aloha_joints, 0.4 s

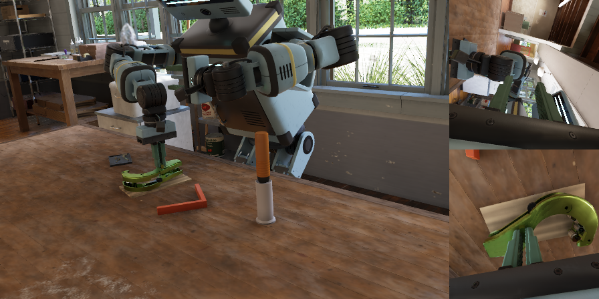R joints 127 -1 -108 81 -80 73 1, 489 62 828, -1 -1 -100, 98 -22 -1, 7. L joints 143 61 -120 88 15 67 -10, 534 224 1103, -2 -100 0, 0 0 100, 38. Torso joints 360. Base. Camera 1262 1144 1264, -67 -68 -30, -70 71 -7
[2.495, 1.057, -2.089, 1.542, 0.268, 1.174, -0.177, 0.34, 2.220, -0.009, -1.890, 1.412, -1.390, 1.278, 0.024, 0.06, 0.360, 0.000, 0.000, 0.000]

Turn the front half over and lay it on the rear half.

[2.492, 1.057, -2.087, 1.542, 0.271, 1.175, -0.183, 0.34, 2.208, -0.013, -1.897, 1.405, -1.400, 1.270, 0.024, 0.00, 0.360, 0.000, 0.000, 0.000]
